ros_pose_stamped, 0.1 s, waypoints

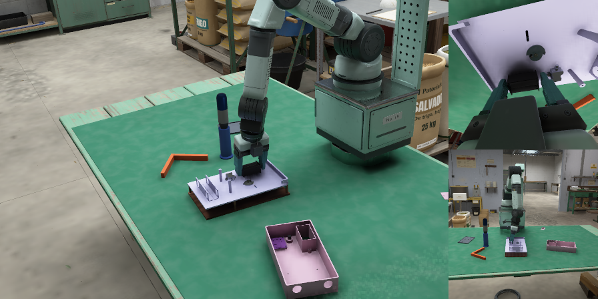R 405 -37 60, -2 -21 -98, 100 -8 0, 70. Camera 1069 1182 854, -38 -80 -46, -88 46 -8
pose: {position: {x: 0.4054, y: -0.0367, z: 0.0601}, orientation: {x: 0.732, y: 0.673, z: -0.078, w: 0.071}}
gripper: {position: 0.0698}

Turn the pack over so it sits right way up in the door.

pose: {position: {x: 0.4057, y: -0.0362, z: 0.0798}, orientation: {x: 0.732, y: 0.673, z: -0.078, w: 0.072}}
